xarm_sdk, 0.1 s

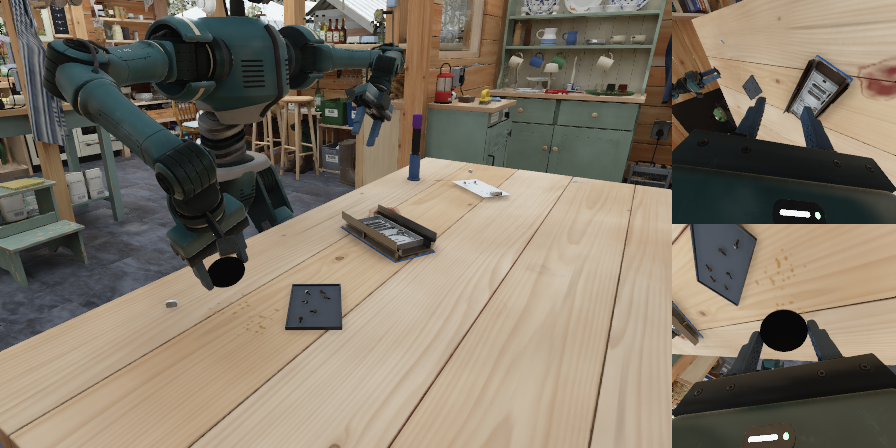R 414 -458 103, -19 39 -90, -19 -91 -36, 62. L 357 87 234, 7 -63 -77, 30 75 -59, 50. Base. Camera 933 -906 436, -52 78 -36, 83 55 0
right.set_servo_cartesian([414.0, -458.2, 102.6, -158.5, 14.4, -6.3])
right.set_gripper_position(483)
left.set_servo_cartesian([356.7, 87.4, 234.2, -142.8, 14.2, 168.9])
left.set_gripper_position(385)
base.move(0.0, 0.0, 0.0)

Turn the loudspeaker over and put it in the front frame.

right.set_servo_cartesian([406.7, -407.1, 114.8, -147.8, 21.7, -7.5])
right.set_gripper_position(406)
left.set_servo_cartesian([362.6, 37.3, 232.0, -132.9, 18.8, 168.2])
